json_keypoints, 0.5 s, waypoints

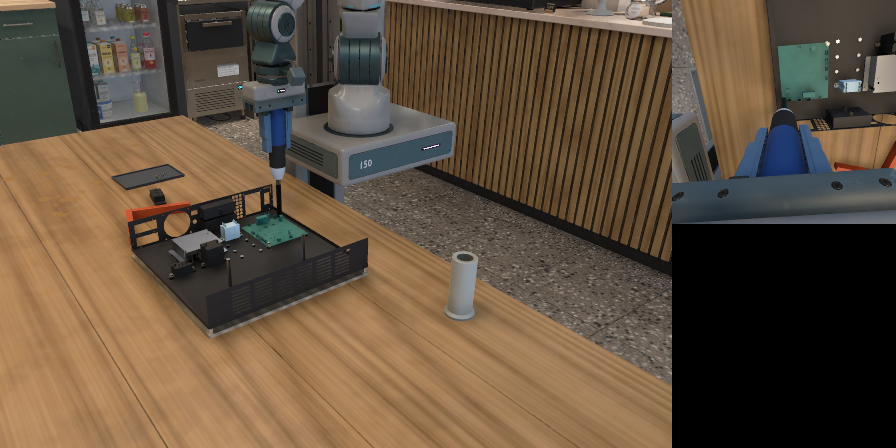R 175 -294 936, 1 0 -100, 3 -100 0, 32. Base. Camera 1146 -868 1304, -72 54 -43, 59 81 0
{"arm": {"points": [173.8, -293.7, 1056.1, 173.8, -268.2, 936.0, 175.2, -320.2, 936.2]}, "base": [0.0, 0.0, 0.000]}

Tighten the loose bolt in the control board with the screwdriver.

{"arm": {"points": [180.6, -297.6, 1115.8, 181.0, -288.2, 995.8, 181.5, -308.2, 995.9]}}
